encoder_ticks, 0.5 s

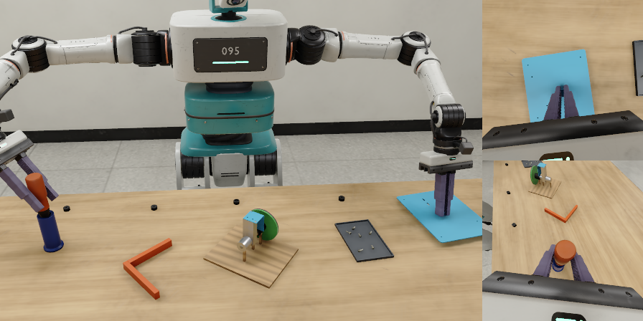R joints 103 83 -112 76 -46 73 98, 467 -455 906, 27 58 -77, 91 -42 0, 38. L joints 58 89 -76 94 -96 58 18, 426 554 790, 25 4 -97, 18 -98 1, 8. Torso joints 320. Base. Camera 1356 -65 1503, -87 7 -50, 8 100 0
3218,2992,771,2911,1523,2873,3161,38,2712,3058,1178,3118,951,2704,2249,8,320,0,0,2048

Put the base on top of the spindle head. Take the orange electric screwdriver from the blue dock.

3293,3000,849,2916,1472,2985,3255,28,2757,3036,1245,3237,890,2844,2441,0,320,0,0,2048
